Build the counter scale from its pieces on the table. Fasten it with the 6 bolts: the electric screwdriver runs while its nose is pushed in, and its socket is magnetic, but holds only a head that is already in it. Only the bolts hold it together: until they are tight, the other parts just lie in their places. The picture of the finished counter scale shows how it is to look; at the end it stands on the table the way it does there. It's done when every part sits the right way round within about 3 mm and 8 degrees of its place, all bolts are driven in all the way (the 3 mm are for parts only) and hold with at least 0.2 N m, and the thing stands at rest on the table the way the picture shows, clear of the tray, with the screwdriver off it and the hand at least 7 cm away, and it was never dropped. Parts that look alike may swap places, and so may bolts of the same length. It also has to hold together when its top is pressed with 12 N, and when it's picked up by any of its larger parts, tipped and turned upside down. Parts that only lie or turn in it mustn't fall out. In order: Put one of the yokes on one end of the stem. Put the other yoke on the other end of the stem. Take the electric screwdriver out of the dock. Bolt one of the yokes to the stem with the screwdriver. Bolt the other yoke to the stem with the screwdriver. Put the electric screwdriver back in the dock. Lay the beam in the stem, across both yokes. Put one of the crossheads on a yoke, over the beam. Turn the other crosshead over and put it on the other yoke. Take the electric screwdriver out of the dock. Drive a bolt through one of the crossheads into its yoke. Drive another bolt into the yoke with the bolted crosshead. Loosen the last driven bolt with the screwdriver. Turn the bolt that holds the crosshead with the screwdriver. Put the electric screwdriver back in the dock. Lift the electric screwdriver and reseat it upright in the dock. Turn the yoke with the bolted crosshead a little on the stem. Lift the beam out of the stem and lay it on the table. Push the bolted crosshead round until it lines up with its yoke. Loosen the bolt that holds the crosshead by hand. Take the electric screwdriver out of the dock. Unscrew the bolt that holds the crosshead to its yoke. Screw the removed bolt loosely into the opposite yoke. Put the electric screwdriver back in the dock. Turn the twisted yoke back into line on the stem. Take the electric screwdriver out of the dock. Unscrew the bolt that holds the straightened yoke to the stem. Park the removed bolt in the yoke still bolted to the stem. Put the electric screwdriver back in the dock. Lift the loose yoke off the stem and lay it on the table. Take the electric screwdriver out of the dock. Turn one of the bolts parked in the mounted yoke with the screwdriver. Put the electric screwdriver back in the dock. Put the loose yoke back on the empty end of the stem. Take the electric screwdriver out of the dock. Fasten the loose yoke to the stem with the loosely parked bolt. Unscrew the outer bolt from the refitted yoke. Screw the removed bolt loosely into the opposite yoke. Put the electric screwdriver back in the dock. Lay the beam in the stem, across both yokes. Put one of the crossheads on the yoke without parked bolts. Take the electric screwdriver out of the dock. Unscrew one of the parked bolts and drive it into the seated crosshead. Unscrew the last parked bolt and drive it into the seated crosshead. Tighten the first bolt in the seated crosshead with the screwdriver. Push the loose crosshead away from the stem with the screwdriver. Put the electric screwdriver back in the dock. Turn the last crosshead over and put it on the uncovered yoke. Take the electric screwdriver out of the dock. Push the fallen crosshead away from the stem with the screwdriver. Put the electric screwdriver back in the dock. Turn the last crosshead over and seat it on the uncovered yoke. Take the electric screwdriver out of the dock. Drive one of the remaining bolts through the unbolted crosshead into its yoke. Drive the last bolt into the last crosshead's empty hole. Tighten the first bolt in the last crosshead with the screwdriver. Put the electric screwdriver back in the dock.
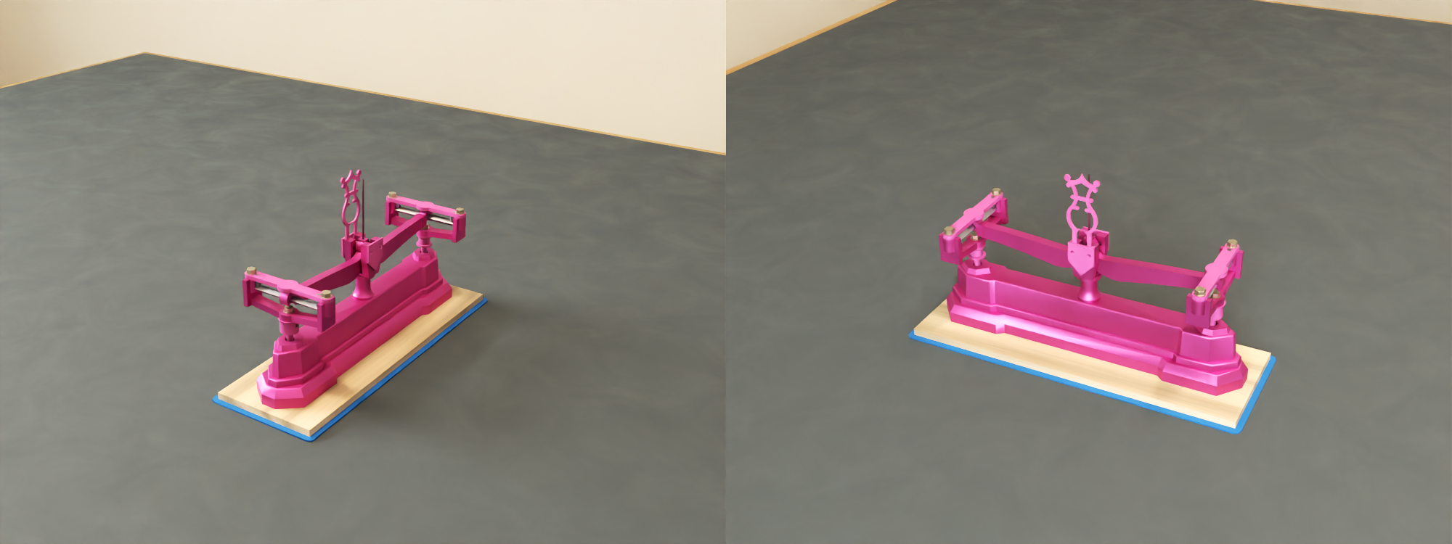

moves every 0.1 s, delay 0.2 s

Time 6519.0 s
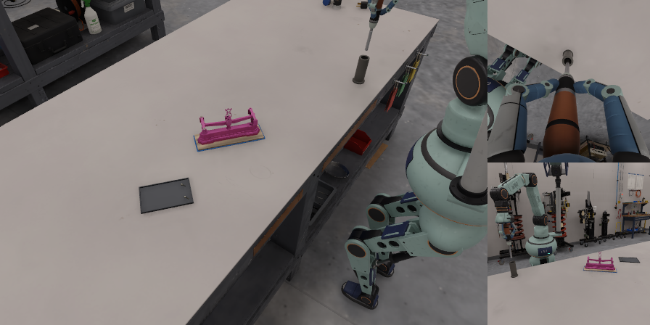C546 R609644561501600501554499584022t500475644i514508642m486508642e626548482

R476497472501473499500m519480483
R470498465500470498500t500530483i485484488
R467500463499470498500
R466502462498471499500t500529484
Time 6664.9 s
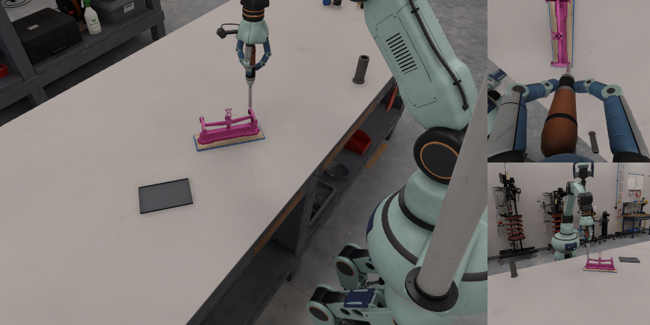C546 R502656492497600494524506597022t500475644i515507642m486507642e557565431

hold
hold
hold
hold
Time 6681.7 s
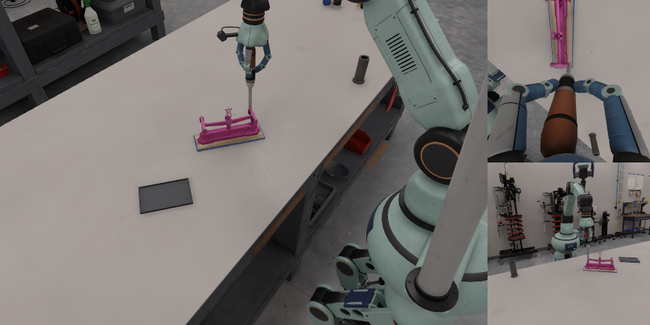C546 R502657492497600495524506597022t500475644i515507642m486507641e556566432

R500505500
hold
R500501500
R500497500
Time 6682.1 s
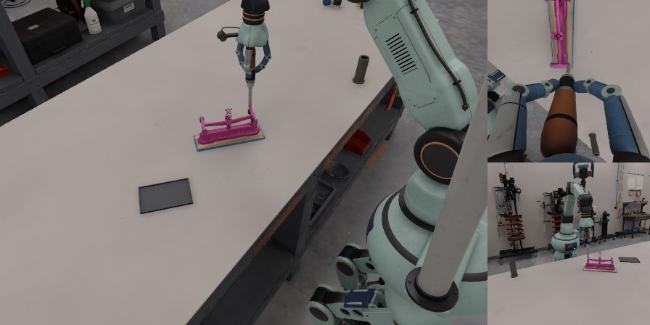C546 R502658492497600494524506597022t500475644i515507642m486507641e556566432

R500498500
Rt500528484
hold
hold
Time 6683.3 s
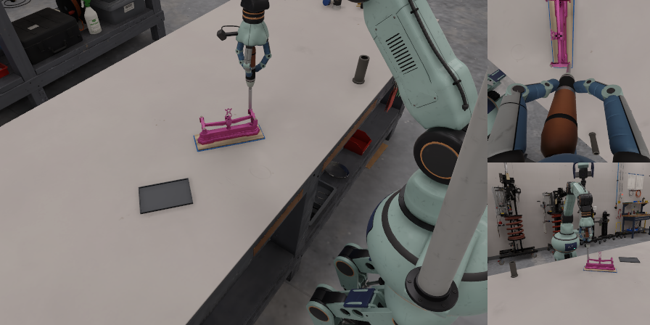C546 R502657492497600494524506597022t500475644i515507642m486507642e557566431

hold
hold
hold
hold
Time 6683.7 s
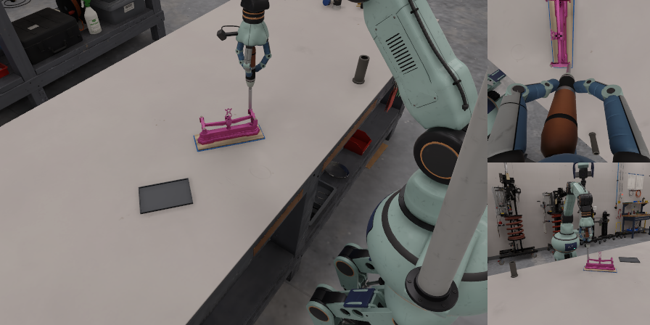C546 R502657492497600494524506597022t500475644i515507642m486507642e557566431

hold
hold
hold
hold
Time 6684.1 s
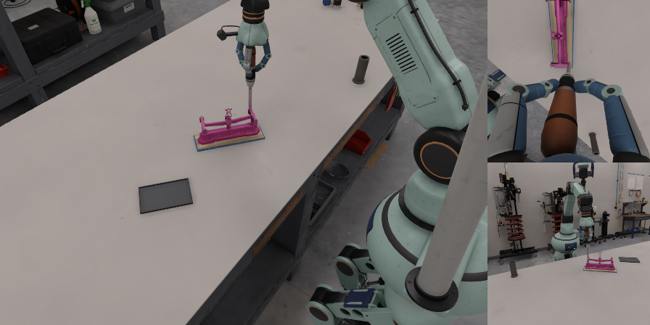C546 R502657492497600494524506597022t500475644i515507642m486507642e557566431

Ri480484484
hold
hold
hold
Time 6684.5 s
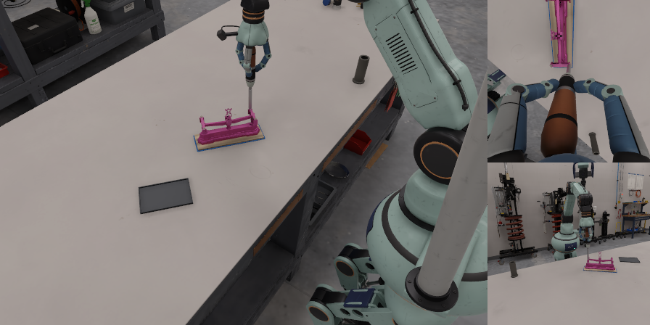C546 R502657492497600494524506597022t500475644i515508642m486507642e557566431

hold
hold
hold
hold
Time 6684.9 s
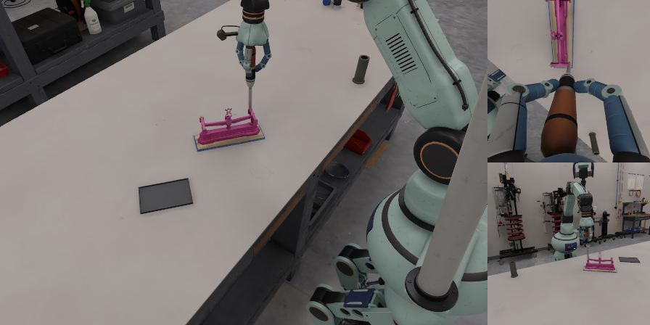C546 R502657492497600494524506597022t500475644i515508642m486507642e557566431

hold
hold
hold
hold
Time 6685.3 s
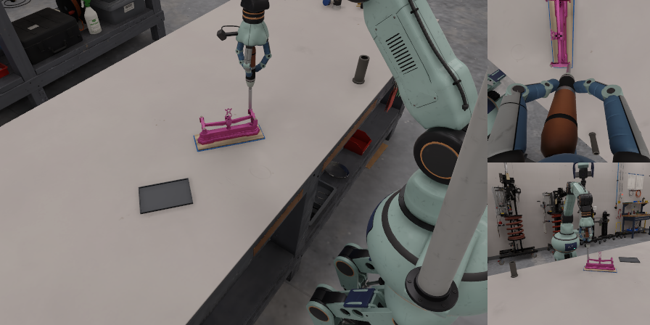C546 R502657492497600494524506597022t500475644i515508642m486507642e557566431

hold
hold
hold
hold
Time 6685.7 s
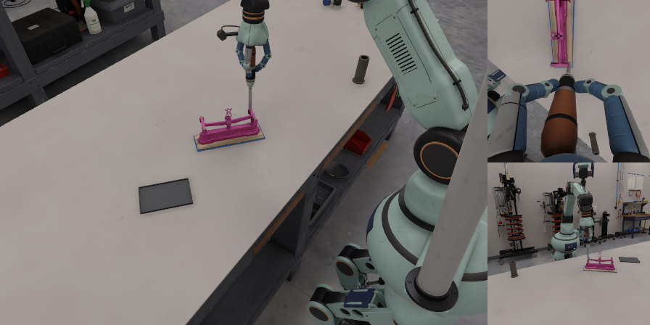C546 R502657492497600494524506597022t500475644i515508642m486507642e557566431

hold
hold
hold
hold
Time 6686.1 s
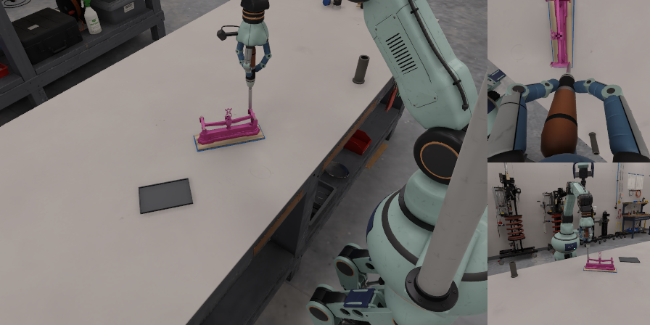C546 R502657492497600494524506597022t500475644i515508642m486507642e557566431

hold
hold
hold
hold
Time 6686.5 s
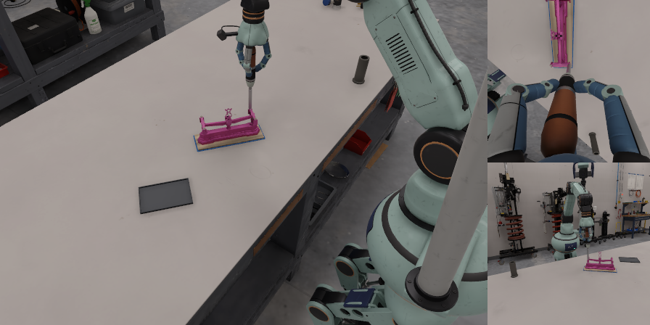C546 R502657492497600494524506597022t500475644i515508642m486507642e557566431

hold
hold
hold
hold
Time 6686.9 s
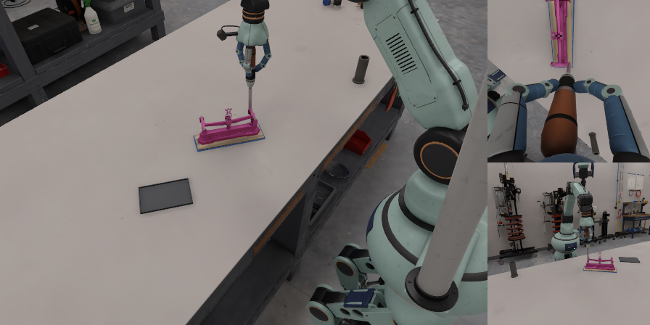C546 R502657492497600494524506597022t500475644i515508642m486507642e557566431

hold
hold
hold
hold
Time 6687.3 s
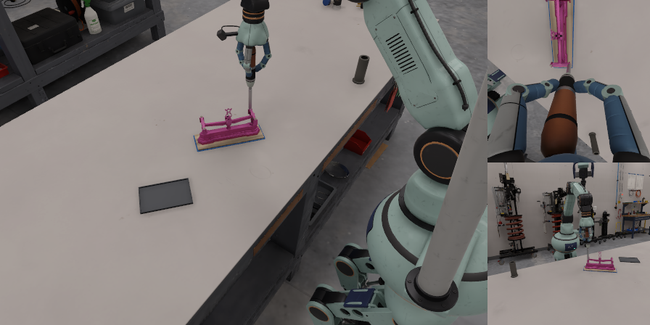C546 R502657492497600494524506597022t500475644i515508642m486507642e557566431

hold
hold
hold
hold
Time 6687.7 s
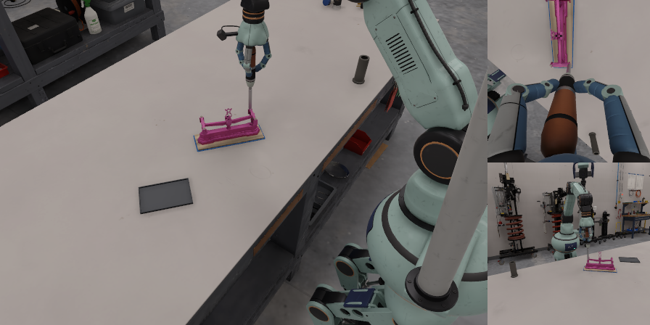C546 R502657492497600494524506597022t500475644i515508642m486507642e557566431

hold
hold
hold
hold
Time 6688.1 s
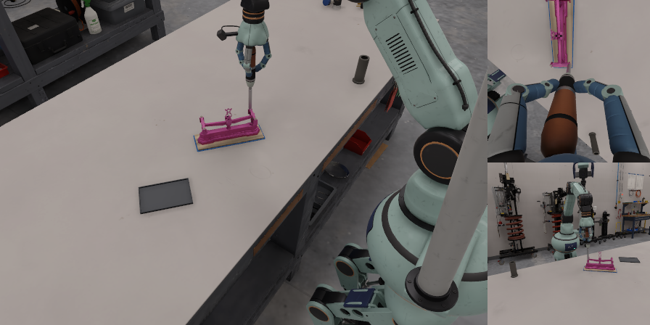C546 R502657492497600494524506597022t500475644i515508642m486507642e557566431

hold
hold
hold
hold
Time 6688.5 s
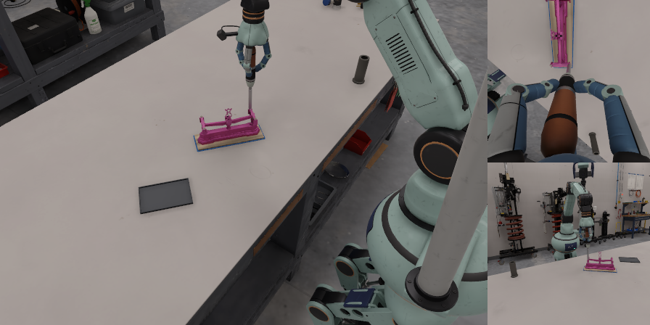C546 R502657492497600494524506597022t500475644i515508642m486507642e557566431

hold
hold
hold
hold
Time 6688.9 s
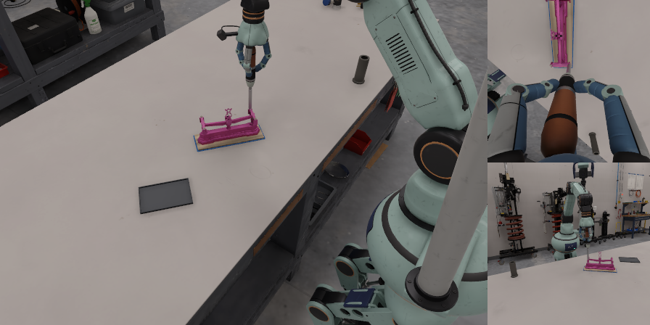C546 R502657492497600494524506597022t500475644i515508642m486507642e557566431

hold
hold
hold
hold
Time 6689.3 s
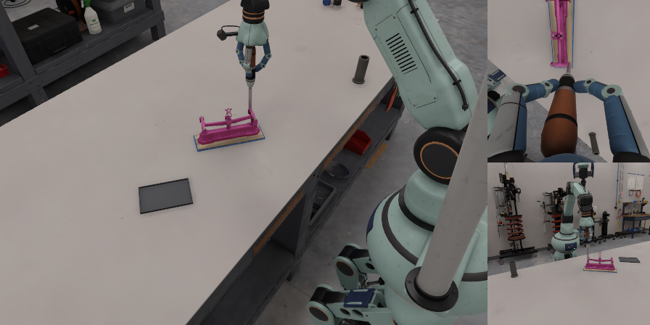C546 R502657492497600494524506597022t500475644i515508642m486507642e557566431

hold
hold
hold
hold
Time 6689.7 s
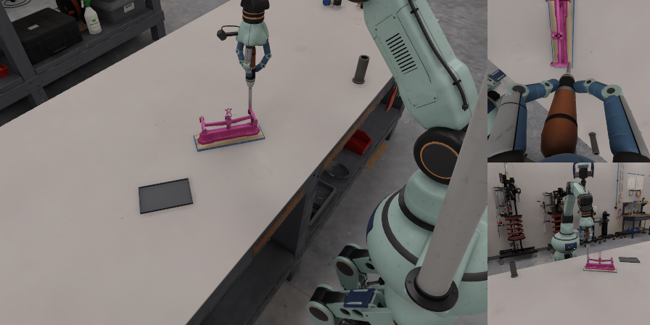C546 R502657492497600494524506597022t500475644i515508642m486507642e557566431

hold
hold
hold
hold
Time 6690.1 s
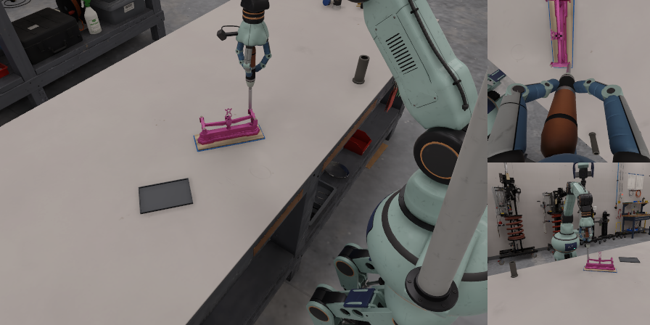C546 R502657492497600494524506597022t500475644i515508642m486507642e557566431

hold
hold
hold
hold
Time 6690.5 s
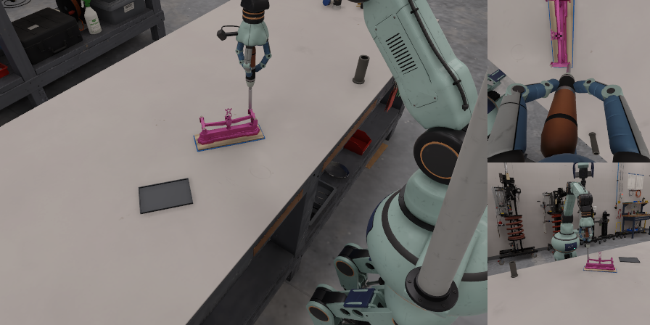C546 R502657492497600494524506597022t500475644i515508642m486507642e557566431

hold
hold
hold
hold
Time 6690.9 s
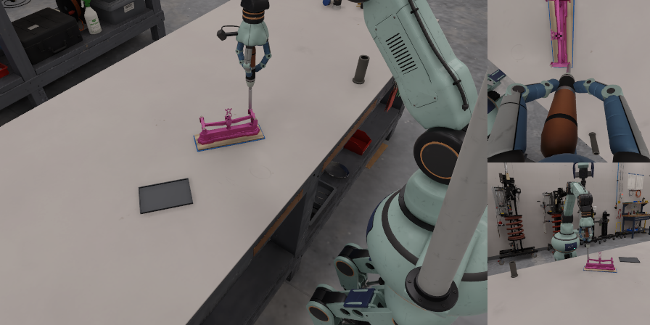C546 R502657492497600494524506597022t500475644i515508642m486507642e557566431

hold
hold
hold
hold
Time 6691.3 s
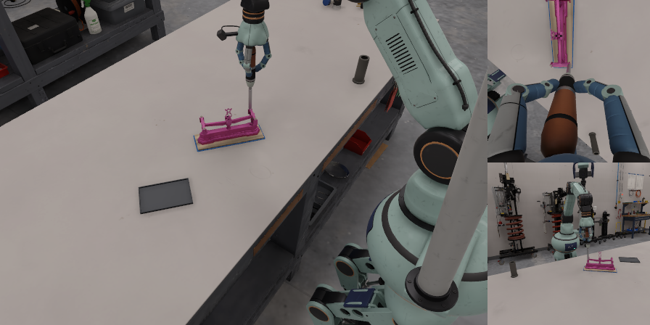C546 R502657492497600494524506597022t500475644i515508642m486507642e557566431

hold
hold
hold
hold
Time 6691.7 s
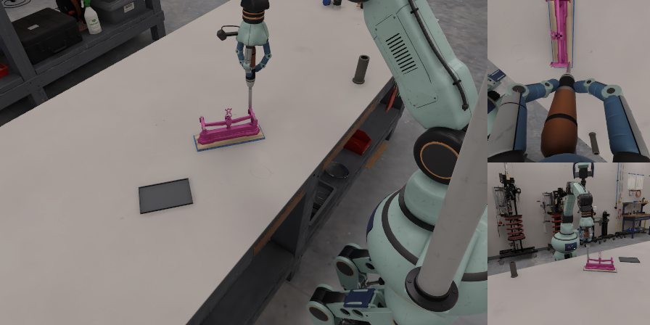C546 R502657492497600494524506597022t500475644i515508642m486507642e557566431

hold
hold
hold
hold
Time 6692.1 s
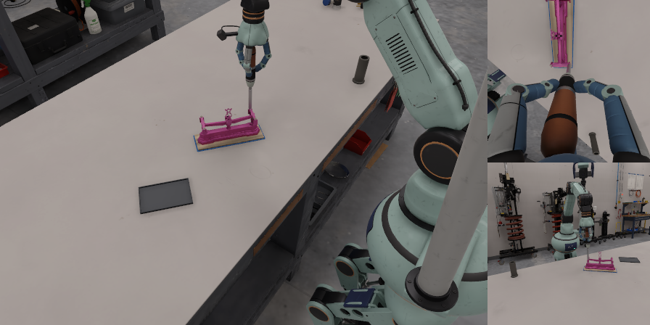C546 R502657492497600494524506597022t500475644i515508642m486507642e557566431

hold
hold
hold
hold
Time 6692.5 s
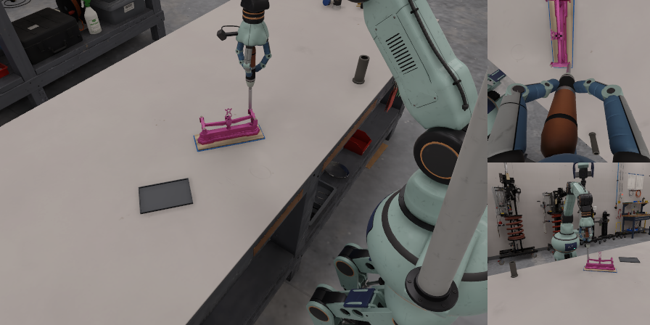C546 R502657492497600494524506597022t500475644i515508642m486507642e557566431

hold
hold
hold
hold
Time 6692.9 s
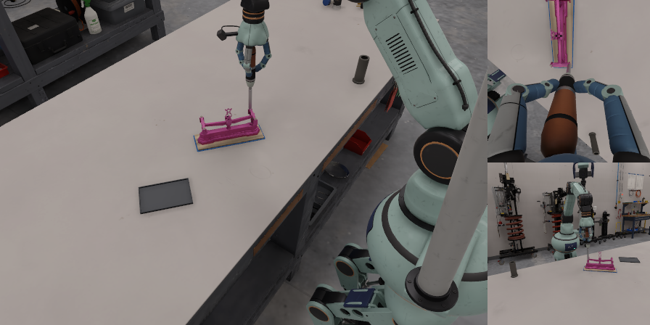C546 R502657492497600494524506597022t500475644i515508642m486507642e557566431

hold
hold
hold
hold
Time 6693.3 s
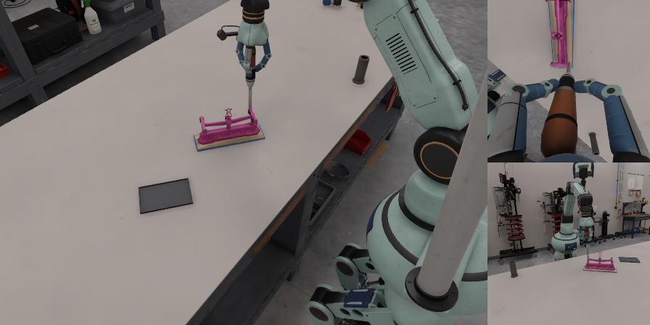C546 R502657492497600494524506597022t500475644i515508642m486507642e557566431

hold
hold
hold
hold
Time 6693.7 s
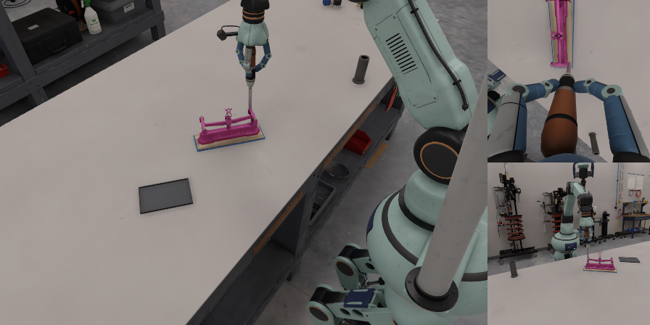C546 R502657492497600494524506597022t500475644i515508642m486507642e557566431

hold
hold
hold
R500501500
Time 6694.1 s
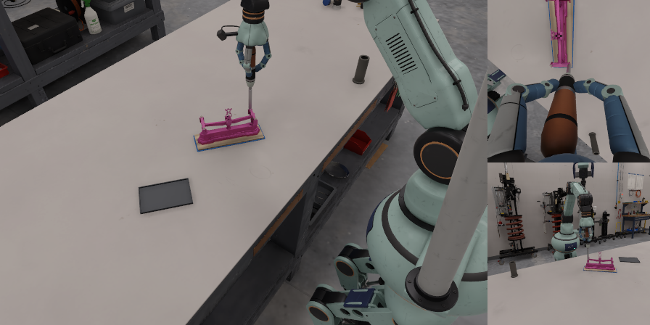C546 R502657492497600494524506597022t500475644i515508642m486507642e557566431

R500504500
R500507500t500528485
R500508500t500527485
hold
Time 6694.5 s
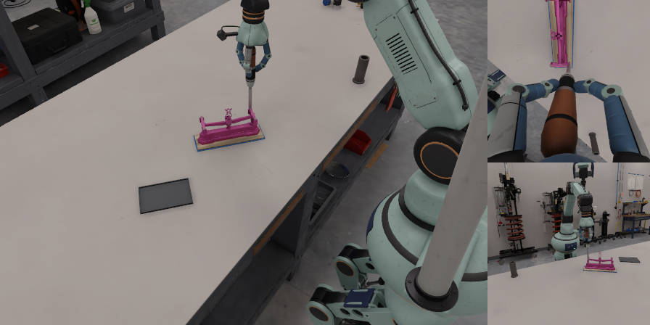C546 R502657492497600495524506597022t500475644i515508642m486507642e556566432

hold
R500505501
R500503501
R501499500
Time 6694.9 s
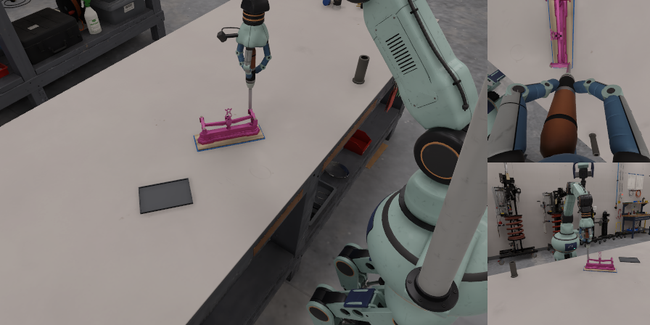C546 R502658492497600494524506597022t500475644i515507642m486507641e556566432

R501497499
R500498500
Rt500528485
R500499500
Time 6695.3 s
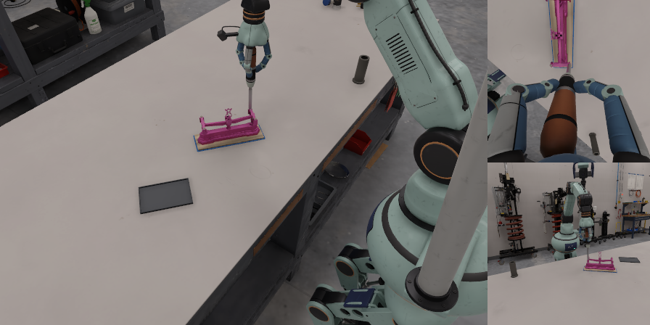C546 R503657491497600494524506597022t500475644i515507642m486507642e557566432

hold
Rt500528484
hold
hold
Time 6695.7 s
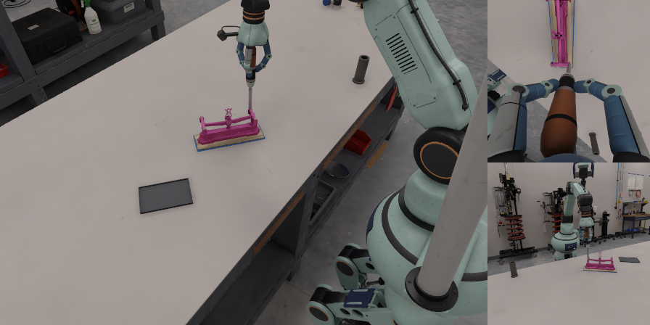C546 R503657492497600494524506597022t500475644i515507642m486507642e557566431

hold
hold
hold
R500500500
